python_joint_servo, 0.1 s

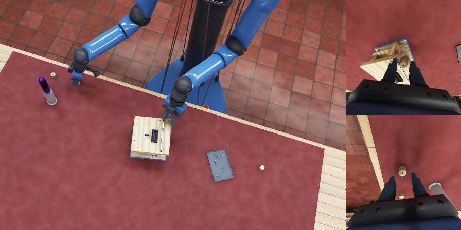R joints 39 12 67 -10 -68 40, 416 -536 48, 6 -25 -97, 97 23 0, 42. L joints -31 11 86 -5 -77 15, 516 -27 147, 32 -9 -94, 29 96 0, 33. Torso joints 802. Base. Camera 1170 51 1660, -41 -4 -91, -29 95 9
right.servo_j([0.684, 0.215, 1.167, -0.172, -1.182, 0.707])
right.gripper.move(0.042)
left.servo_j([-0.543, 0.191, 1.498, -0.080, -1.351, 0.254])
left.gripper.move(0.033)
torso.move(0.802)
base.move(0.000, 0.000, 0.000)

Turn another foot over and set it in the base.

right.servo_j([0.686, 0.234, 1.092, -0.176, -1.127, 0.716])
left.servo_j([-0.543, 0.194, 1.555, -0.079, -1.411, 0.249])
